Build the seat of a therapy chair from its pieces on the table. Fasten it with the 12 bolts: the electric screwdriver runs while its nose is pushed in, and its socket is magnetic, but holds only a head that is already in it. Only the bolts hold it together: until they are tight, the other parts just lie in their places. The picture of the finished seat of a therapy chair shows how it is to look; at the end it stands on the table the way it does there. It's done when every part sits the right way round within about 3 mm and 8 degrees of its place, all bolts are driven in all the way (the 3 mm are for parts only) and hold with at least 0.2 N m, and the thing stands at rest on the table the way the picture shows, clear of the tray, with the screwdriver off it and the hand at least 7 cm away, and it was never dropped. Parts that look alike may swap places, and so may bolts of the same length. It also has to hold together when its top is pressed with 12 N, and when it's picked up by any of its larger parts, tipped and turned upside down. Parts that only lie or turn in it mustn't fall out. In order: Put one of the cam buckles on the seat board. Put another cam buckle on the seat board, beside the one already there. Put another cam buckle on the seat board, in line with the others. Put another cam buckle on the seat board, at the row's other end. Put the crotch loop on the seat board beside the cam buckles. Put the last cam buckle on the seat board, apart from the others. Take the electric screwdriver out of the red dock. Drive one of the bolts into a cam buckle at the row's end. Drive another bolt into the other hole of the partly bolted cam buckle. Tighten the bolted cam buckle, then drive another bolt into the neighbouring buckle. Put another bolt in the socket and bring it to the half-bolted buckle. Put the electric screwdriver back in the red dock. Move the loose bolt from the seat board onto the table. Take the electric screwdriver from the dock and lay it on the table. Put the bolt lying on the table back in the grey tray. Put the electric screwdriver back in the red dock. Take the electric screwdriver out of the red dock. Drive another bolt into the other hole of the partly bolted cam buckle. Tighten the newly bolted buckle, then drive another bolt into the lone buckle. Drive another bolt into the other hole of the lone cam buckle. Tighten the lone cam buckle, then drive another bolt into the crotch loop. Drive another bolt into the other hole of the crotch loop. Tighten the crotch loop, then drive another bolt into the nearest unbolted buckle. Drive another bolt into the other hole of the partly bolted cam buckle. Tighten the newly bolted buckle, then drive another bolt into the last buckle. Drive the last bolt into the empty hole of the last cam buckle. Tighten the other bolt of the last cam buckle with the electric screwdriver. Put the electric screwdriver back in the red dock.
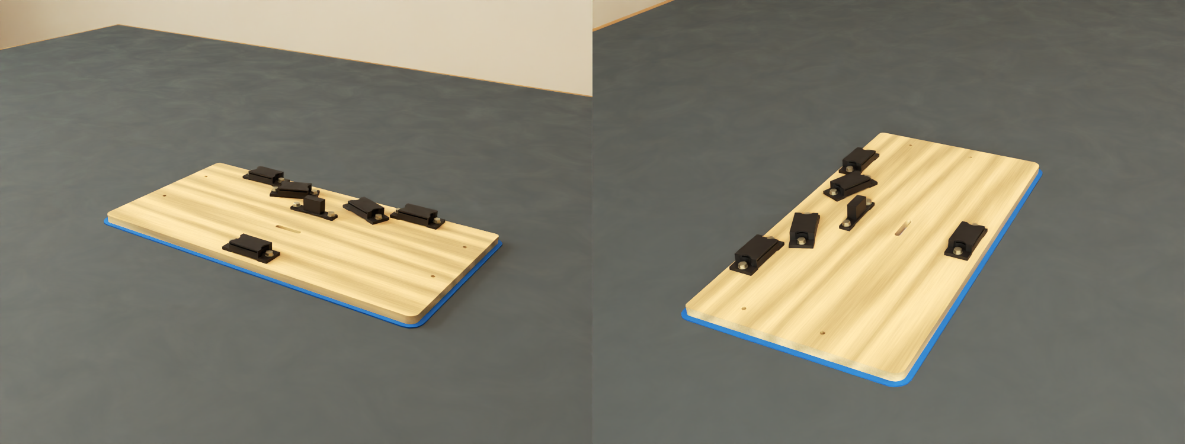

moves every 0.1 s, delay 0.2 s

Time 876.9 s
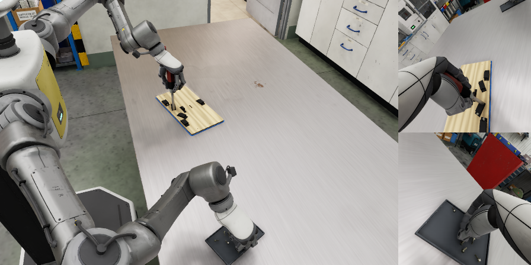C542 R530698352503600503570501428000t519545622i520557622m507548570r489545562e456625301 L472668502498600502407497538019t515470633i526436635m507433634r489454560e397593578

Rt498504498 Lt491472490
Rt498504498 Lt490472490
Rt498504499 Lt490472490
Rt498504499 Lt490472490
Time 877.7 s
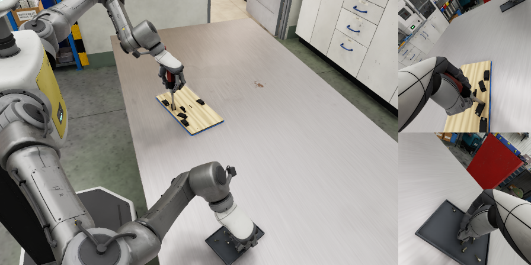C542 R530698352503600503570501428000t519545622i520557622m507548570r489545562e456625301 L472667502498600502407497538019t515470633i526436635m507433634r489454560e397592578

Rt498504499 Lt490472490
Rt498504499 Lt490472490
Rt498504498 Lt490472490
Rt498504498 Lt490472490
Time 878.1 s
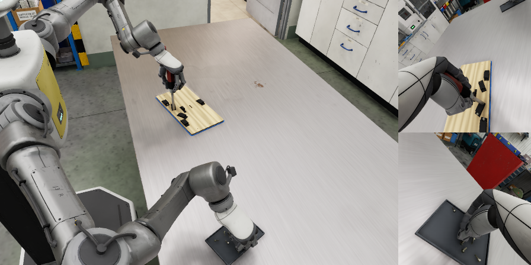C542 R530698352503600503570501428000t519545622i520557622m507548570r489545562e456625301 L472667502498600502407497538019t515470633i526436635m507433634r489454560e397592578

Rt498504499 Lt490472490
Rt498504499 Lt490472490
Rt498504499 Lt490472490
Rt498504498 Lt490472490
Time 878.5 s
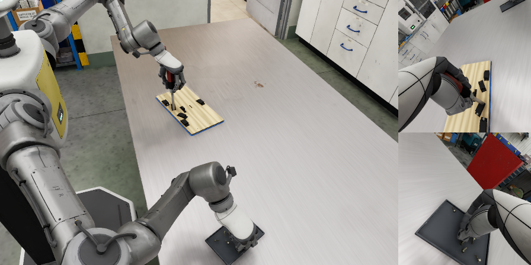C542 R530698352503600503570501428000t519545622i520557622m507548570r489545562e456625301 L472667502498600502407497538019t515470633i526436635m507433634r489454560e397592578

Rt498504498 Lt490472490
Rt498504499 L499496500t490472490
Rt498504499 L499485501t490472490
Rt498504499 L500477500t490472490m500511496
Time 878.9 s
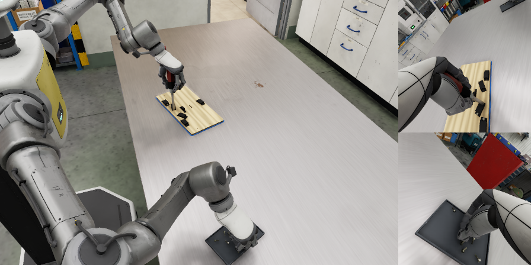C542 R530698352503600503570501428000t519545622i520557622m507548570r489545562e456625301 L472667502497600502407497538019t515470633i526436635m507433634r489454560e397592578

Rt498504498 L502483499t490472490
Rt498504498 L504493498t490472490
R499501500t498504499 Lt490472490
Rt498504499 Lt490472490
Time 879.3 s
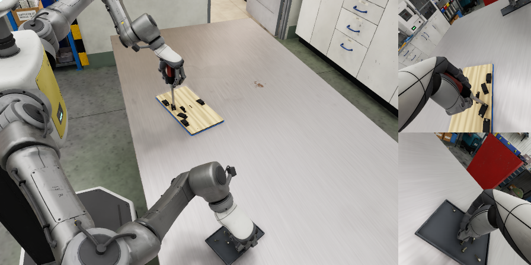C542 R530698352503600503570501428000t519545622i520557622m507548570r489545562e456625301 L474661501497600502407497538019t515470633i526436635m508433634r489454560e396588577

Rt498504499 Lt490472490
Rt498504498 Lt490472490
Rt498504498 Lt490472490
Rt498504499 Lt490472490m499511495
Rt498504499 Lt490472490
Rt498504499 Lt490472490
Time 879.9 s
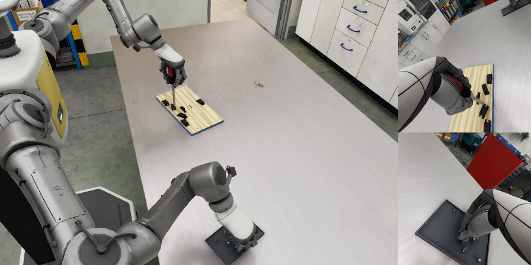C542 R530698352503600503570501428000t519545622i520557622m507548570r489545562e456625301 L474661501497600502407497538019t515470633i526436635m507433634r489454560e396588577

Rt498504498 Lt490472490
Rt498504498 Lt490472490
Rt498504499 Lt490472490
Rt498504499 Lt490472490
Rt498504499 Lt490472490
Rt498504498 Lt490472490
Rt498504498 Lt490472490
Rt498504499 Lt490472490
Rt498504499 Lt490472490
Rt498504499 Lt490472490i498512495
Rt498504498 Lt490472490
Rt498504498 Lt490472490
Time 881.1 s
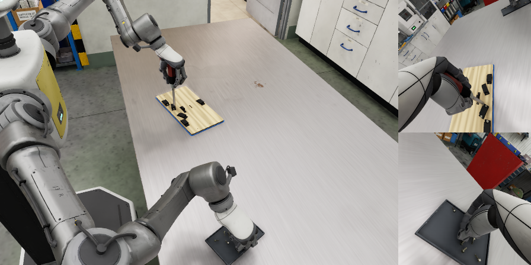C542 R530698352503600503570501428000t519545622i520557622m507548570r489545562e456625301 L474661501497600502407497538019t515470633i526436635m507433634r489454560e396588577

Rt498504499 Lt490472490i497511496
Rt498504499 Lt490472490
Rt498504499 Lt490472490
Rt498504498 Lt490472490
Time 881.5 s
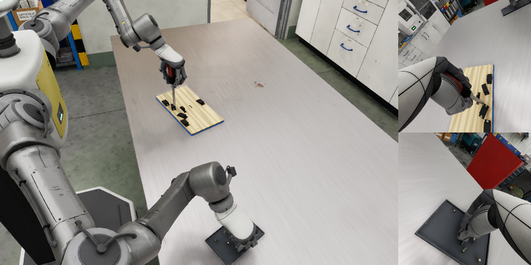C542 R530698352503600503570501428000t519545622i520557622m507548570r489545562e456625301 L474661501497600502407497538019t515470633i527436635m507433634r489454560e396588577

Rt498504498 Lt490472490
Rt498504499 Lt490472490
Rt498504499 Lt490472490
Rt498504499 Lt490472490
Rt498504498 Lt490472490
Rt498504498 Lt490472490
Rt498504499 Lt490472490
Rt498504499 Lt490472490
Rt498504499 Lt490472490
Rt498504498 Lt490472490
Rt498504499 Lt490472490
Rt498504499 Lt490472490
Rt498504499 Lt490472490
Rt498504498 Lt490472490
Rt498504498 Lt490472490
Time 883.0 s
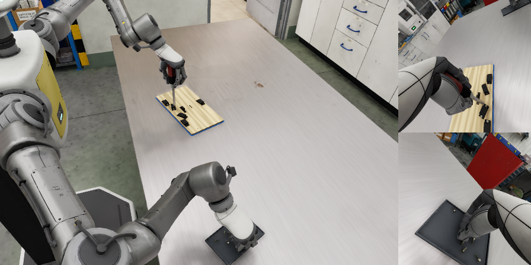C542 R530698352503600503570501428000t519545622i520557622m507548570r489545562e456625301 L474661501497600502407497538019t515470633i527436635m507433634r489454560e396588577

Rt498504499 Lt490472490m499512495
Rt498504499 Lt490472490
Rt498504499 Lt490472490
Rt498504498 Lt490472490
Rt498504498 Lt490473490
Rt498504499 Lt490473490
Rt498504499 Lt490472490
Rt498504499 Lt490472490
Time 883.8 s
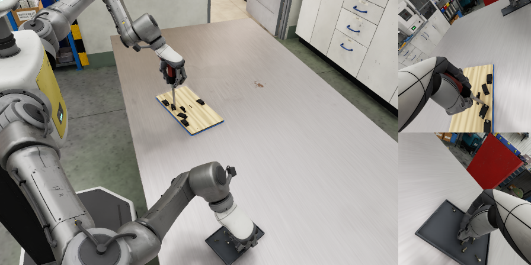C542 R530698352503600503570501428000t519545622i520557622m507548570r489545562e456625301 L474661501497600502407497538019t515470633i527436635m507433634r489454560e396588577

Rt498504498 Lt490472490
Rt498504498 Lt490473490
Rt498504499 Lt490473490
Rt498504499 Lt490472490
Rt498504499 Lt490472490
Rt498504498 Lt490472490
Rt498504499 Lt490473490
R499500500t498504499 Lt490473490
R499496500t498504499 Lt490473490
R499492501500499501500t498504498 Lt490472490
R500486504500495503500t498503498 L499498500t490472490
R501482508499490505500t498503498 Lt490473490
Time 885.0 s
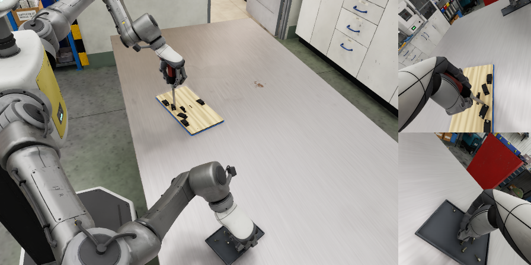C542 R530697352502600504570501428000t519546622i520557623m507548570r489545562e456624301 L474661501497600502407497538019t515470633i527436635m507433634r489454560e396588577

R503483513499483509500t498504499i501496499 Lt490473490
R503485516499478513500t498504499 Lt490473490
R503486518499475513500t498504499 Lt490472490
R502487520499474512500t498504498 Lt490472490
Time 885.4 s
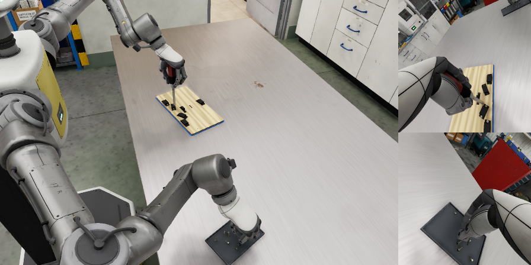C542 R530691356491600501582508443000t519545622i520557623m507548570r489545562e458619303 L474661501497600502407497538019t515470633i527436635m507433634r489454560e397588577

R502489520500474511500t498504498 Lt490473490
R502490521500473511500t498504498 Lt490473490
R502490522501473510500t498504498e513495512 Lt490473490
R501491522501472508500t498504498 Lt490472490
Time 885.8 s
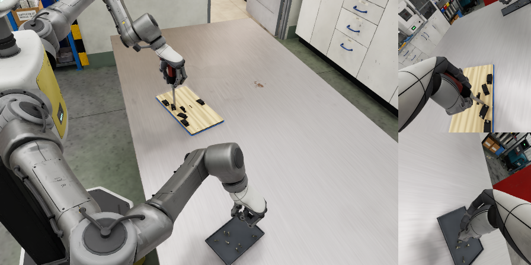C542 R531686364473596493595525479000t519545622i520557623m507548570r489545562e462617306 L474661501497600502407497538019t515470633i527436635m507433634r489454560e397588577

R500491522502472507500t498504498 Lt490472490
R500492522503472506500t498504498 Lt490473490
R499492523503471504500t498504498 Lt490473490
R498493523504470503500t498504498 Lt490473490
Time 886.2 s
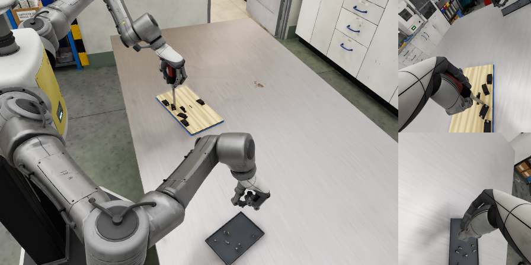C542 R531682373467593482591536520000t519545622i520557623m507548570r489545562e467615311 L474661501497600502407497538019t515470633i527436635m507433634r489454560e397588577

R497495521505471501500t498504498 Lt490473490
R496496521505471500500t498504498 Lt490473490
R495496522506471498500t498504498 Lt490473490
R495496522507472497500t498504498 Lt490473490
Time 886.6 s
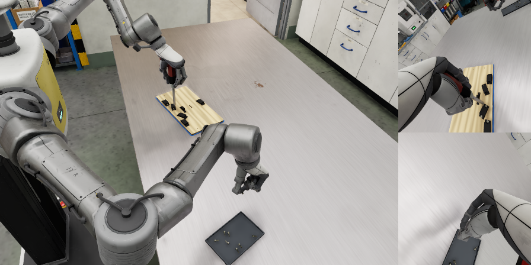C542 R531680383474593473572537559000t519545622i520557623m507548570r489545562e470616314 L474661501497600502407497538019t515470633i527436635m507433634r489454560e397588577

R493499522507472495500t498504498 Lt490473490
R493500521508473494500t498504498 Lt490473490
R494500520509474493500t498504498 Lt490473490
R493501519509474492500t498504498e500505500 L500498500t490473490
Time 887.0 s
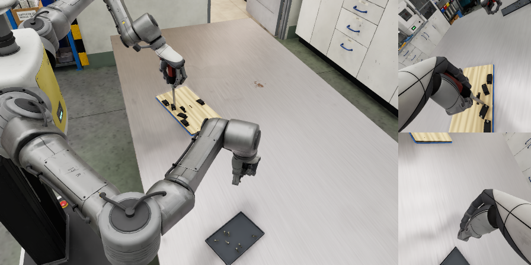C542 R530680392492596475541526587000t519545622i520557623m507548570r489545562e470618315 L474661501497600502407497538019t515470633i527436635m507433634r489454560e397588577

R492503518509474491500t498504498 L502495498t490473490
R492503518510474490500t498504498 L507491494498499501500t490473490
R492504517511475489500t498504498 L517485487496496504500t490473490
R492506516511475488500t498504498 L526483480494494506500t491473490
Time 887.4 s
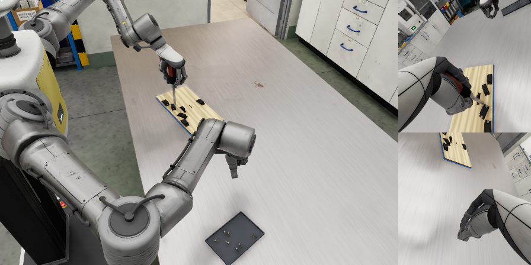C542 R528681401512599489506511599000t519545622i520557623m507548570r489545562e469621314 L475660501497600501407497538019t515470633i527436635m507433634r489454560e398587576

R493507515510476488500t498504498 L532482475493494506500t491473490e535487478
R493508515510476487500t498504498 L536482473492493507500t491473490
R492508515511475487500t498504498 L537484473491492507500t491473490
R491509515511475487500t498504498i500497498 L537488472490492507500t491473490
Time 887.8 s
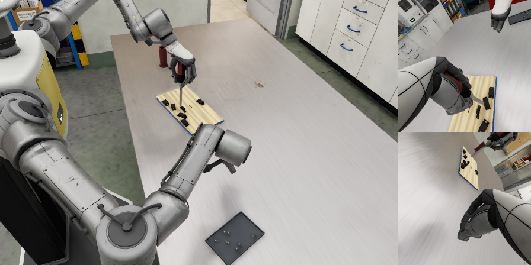C542 R527683410530595512469498595000t519545622i520557623m507548570r489545562e467627313 L487654491488599491405491530019t515470633i527436635m507433634r489454560e412582567

R492509514510476487500t498504498 L537492472490492506500t491473490
R493510514510476487500t498504498 L537494471490491506500t491473490
R493511514510476487500t498504498 L538497471490491506500t491473490e533510471
R493513514510477487500t498504498 L539500471489491505500t491473490
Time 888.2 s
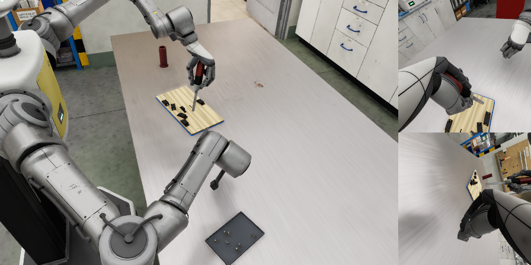C542 R524687417539583539436493577000t519545622i520557623m507548570r489545562e467637315 L503649478479594474404484521019t515470633i527436635m506433634r489454560e427584556

R494512512508480489500t498504498e503521514 L538503471489491505500t491473490
R495511509506485492500t498504498 L535506472489492504500t491473490
R496509506503492495500t498504498 L531509474490492503500t491473490
R497508503501497498500t498504498 L525513475492493503500t491473490e521520473
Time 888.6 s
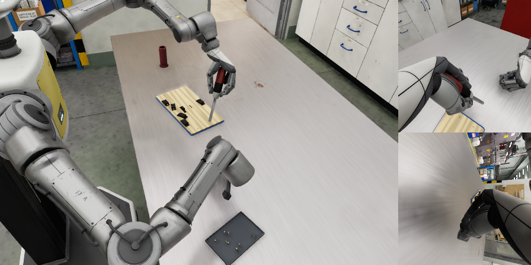C542 R522692424536570562414498552000t519545622i520557623m507548570r489545562e467646319 L521650464474586456404476512019t515470633i527436635m506433634r489454560e441590543

R498505501t498504498 L514518477494495502500t491473490m500512494
R499503500t498504498 L505521479497497500500t491473490
R499501500t498504498 L498522484499498499500t491473490
Rt498504498 L494518488t491473490
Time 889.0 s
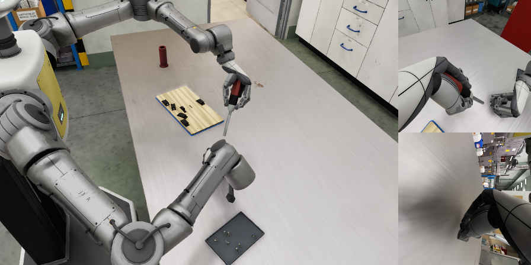C542 R521696425534567565412499547000t519545622i520557623m507548570r489545562e467648321 L530656452473579445404472507019t515470633i527436635m507433634r489454560e448598534

Rt498504499 L493512492t491473490m499512495
Rt498504499 L495507496t491473490
Rt498504498 Lt491473490
Rt498504498 L498499500t491473490
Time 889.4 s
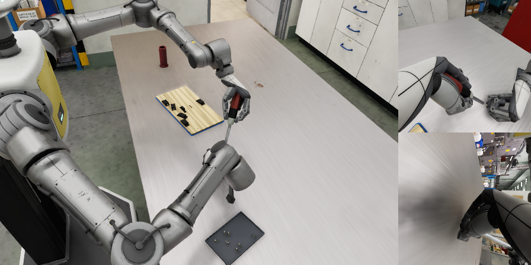C542 R521696425535567565412499547000t519545622i520557623m507548570r489545562e467648321 L529663447474579444404473506019t515470633i527436635m507433634r489454560e449601532

Rt498504498 Lt491473490
Rt498504498 Lt491473490
Rt498504498 Lt491473490
Rt498504498 Lt491473490
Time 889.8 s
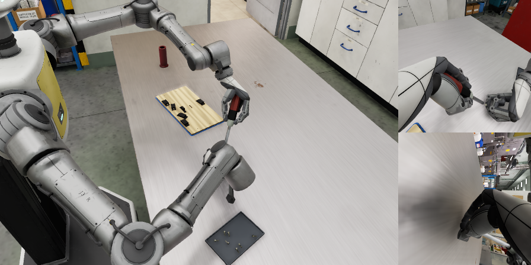C542 R521696425535567565412499548000t519545622i520557623m507548570r489545562e467648321 L529664446475579444404473506019t515470633i527436635m506433634r489454560e449601532

Rt498504498 Lt491473490
Rt498504498 Lt491473490
Rt498504498 Lt491473490
Rt498504498 Lt491473490
Rt498504498 Lt491473490
Rt498504498 Lt491473490
Rt498504499 Lt491473490
Rt498504499 Lt491473490
Rt498504498 Lt491473490
Rt498504498 Lt491473490
Rt498504498 Lt491473490
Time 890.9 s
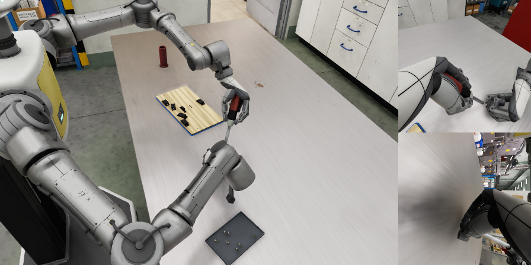C542 R521696425535567565412499548000t519545622i520557623m507548570r489545562e467648321 L529664446475579444404473506019t515470633i527436635m506433634r489454560e449601532

Rt498504498 Lt491473490
Rt498504498 Lt491473490
Rt498504498 Lt491473490
Rt498504498 Lt491473490
Rt498504498 Lt491473490
Rt498504498 Lt491473490
Rt498504498 Lt491473490
Rt498504498 Lt491473490m500513494
Rt498504498 L498499501t491473490
Rt498504498 L497504498t491473490
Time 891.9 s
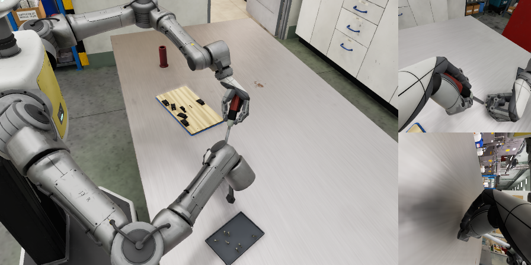C542 R521696425535567565412499548000t519545622i520557623m507548570r489545562e467648321 L529664446475579444404473506019t515470633i527436635m507433634r489454560e449601532

Rt498504498 L496509495t491473490m499512495e503505494
Rt498504499 L496511493t491473490
Rt498504499 L496510493t491473490
Rt498504498 L496507494t491473490m500513494
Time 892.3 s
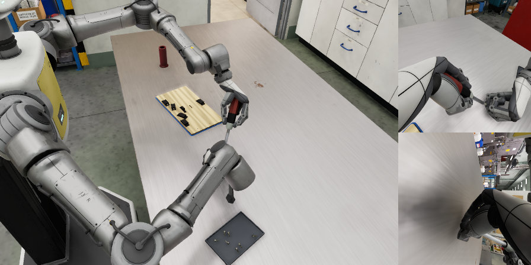C542 R521696425535568565412499548000t519545622i520557623m507548570r489545562e467649320 L528668444474579444404473506019t515470633i527436635m507433634r489454560e449602531

Rt498504498 L497505496t491473490
Rt498504498 L498503498t491473490
Rt498504498 L498503498t491473490m499512495
Rt498504498 L497502498t491473490
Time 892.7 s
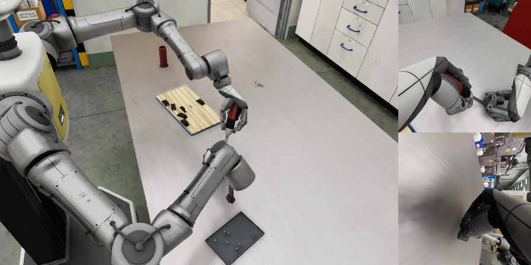C542 R521696425535567565412499548000t519545622i520557623m507548570r489545562e467649320 L527671442475579444404473506019t515470633i527436635m507433634r489454560e450604530

Rt498504498 L497502498t491473490
Rt498504498 L497502498t491473490
Rt498504498 L498503498t491473490
Rt498504498 L497503498t491473490
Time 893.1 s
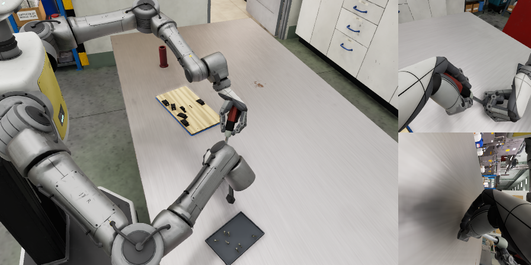C542 R521696424535568565412499548000t519545622i520557623m507548570r489545562e467649320 L527672441475579444404473506019t515470633i527436635m507433634r489454560e450605530

Rt498504498 L497503498t491473490m500512494
R499496502t498504499 L497502498t491473490
Rt498504499e502497504 L497502497t491473490
Rt498504499 Lt491473490m499512495
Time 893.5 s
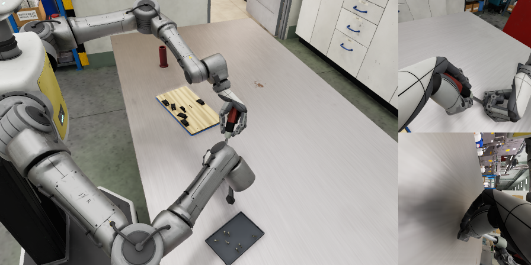C542 R521697424534568565412499548000t519545622i520557623m507548570r489545562e467649320 L527673441475579444404473506019t515470633i527436635m507433634r489454560e450605529

Rt498505498i501496498 Lt491473490
Rt498505498 L497501499t491473490
Rt498504499 L498499500t491473490
Rt498504499 L498498500t491473490
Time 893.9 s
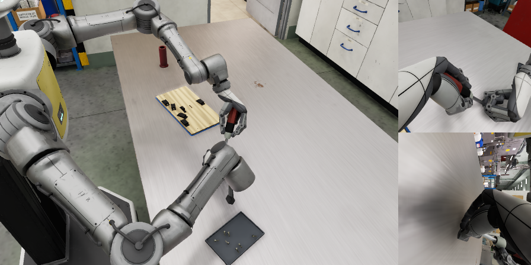C542 R521697424535568565412499548000t519545622i520557623m507548570r489545562e467648320 L527673440475579444404473506019t515470633i527436635m507433634r489454560e450605529

Rt498504499 L498497501t491473490
Rt498504499 L498496501t491473490
Rt498504499 L499496501t491473490
Rt498504498 L500494503t491473490
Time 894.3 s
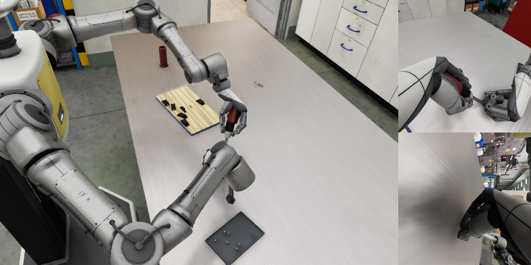C542 R521696424535567565412499548000t519546622i520557623m507548570r489545562e467648320 L527672441474579444404473506019t515470633i527436635m507433634r489454560e450604529

Rt498503498 L501491506t491473490
Rt498503498 L503486510t491473490
Rt498504498 L504481513t491473490
Rt500504499r500501500 L504476515t491473490
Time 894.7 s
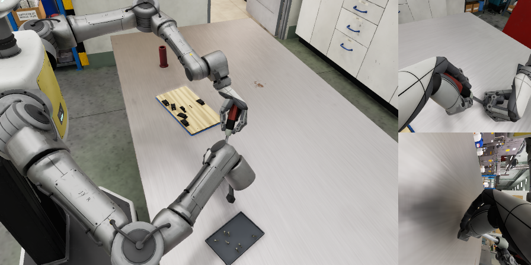C542 R521696425535567565412499548000t519546622i520556623m507548570r489545562e467648321 L528669443475579444404473506019t515470633i527436635m507433634r489454560e450603531

L504473517t491473490
L504476516t491473490
Rt500504498 L503481512t491473490
L502489507t491473490
